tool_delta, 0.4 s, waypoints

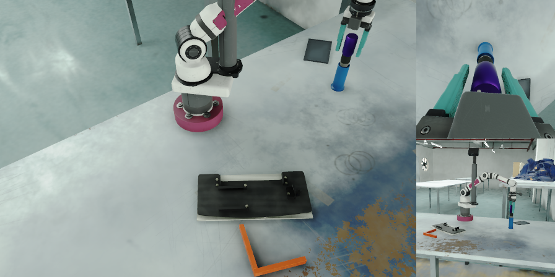R 421 695 959, 0 100 1, -83 -1 55, 56. Camera 857, -5 76 65, 100 6 0

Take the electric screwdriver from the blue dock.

R500500499500500500444
